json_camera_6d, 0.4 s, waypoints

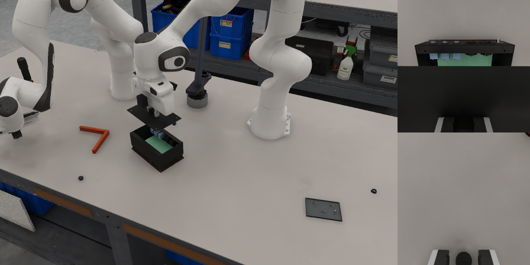R -759 -12 1442, -38 28 88, 81 -37 46, 28. L -164 -77 1265, 0 77 63, 69 46 -56, 17. Camera 1697, 1 -78 -63
{"right": {"position": [-0.759, -0.012, 1.442], "rotation": [-0.452, -0.888, 0.082, 0.807, -0.368, 0.463], "gripper": 0.028}, "left": {"position": [-0.164, -0.077, 1.265], "rotation": [0.725, -0.437, 0.533, 0.689, 0.458, -0.562], "gripper": 0.017}}

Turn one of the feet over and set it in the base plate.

{"right": {"position": [-0.759, -0.012, 1.442], "rotation": [-0.452, -0.888, 0.082, 0.807, -0.368, 0.463], "gripper": 0.028}, "left": {"position": [-0.163, -0.041, 1.295], "rotation": [0.720, -0.437, 0.539, 0.694, 0.451, -0.561], "gripper": 0.000}}
